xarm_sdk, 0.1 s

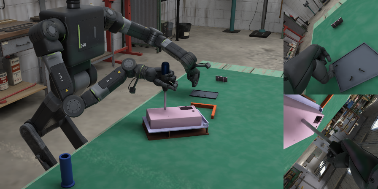R 525 -19 210, 86 -50 -13, 48 87 -15, 0, tips 16 48 122, 23 58 124, 6 53 124, -10 37 75, -23 36 73. L 440 492 36, -1 9 -100, 12 -99 -9, 2, tips 18 -35 106, 18 -60 108, 7 -43 74, -10 -40 66, -21 -39 59. Base. Camera 1086 -1271 719, -46 81 -37, 87 49 -1
right.set_servo_cartesian([525.3, -19.3, 210.4, -130.9, 78.8, -160.3])
right.set_gripper_position(0)
right.move_thumb(16.3, 48.3, 122.2)
right.move_index(22.8, 58.2, 124.2)
right.move_middle(5.8, 52.5, 124.3)
right.move_ring(-9.7, 37.4, 75.2)
right.move_little(-22.5, 35.8, 72.8)
left.set_servo_cartesian([439.5, 492.4, 35.9, -175.0, -0.1, 6.9])
left.set_gripper_position(18)
left.move_thumb(17.6, -34.6, 106.3)
left.move_index(18.3, -60.2, 107.6)
left.move_middle(6.7, -43.2, 74.3)
left.move_ring(-9.7, -39.9, 66.0)
left.move_little(-21.0, -39.4, 59.4)
base.move(0.0, 0.0, 0.0)

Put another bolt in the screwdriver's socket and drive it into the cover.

right.set_servo_cartesian([524.3, -20.3, 206.0, -125.5, 78.3, -155.0])
right.set_gripper_position(3)
right.move_thumb(16.3, 57.1, 118.3)
right.move_index(22.1, 54.2, 123.0)
right.move_middle(5.5, 47.5, 122.0)
right.move_ring(-9.9, 40.3, 66.3)
right.move_little(-21.4, 39.4, 59.7)
left.set_servo_cartesian([439.7, 492.2, 35.7, -175.1, -0.1, 6.9])
left.set_gripper_position(19)
left.move_thumb(17.5, -34.2, 106.5)
left.move_index(18.3, -59.9, 107.5)
left.move_middle(6.6, -43.3, 73.8)
left.move_little(-20.8, -39.5, 59.4)
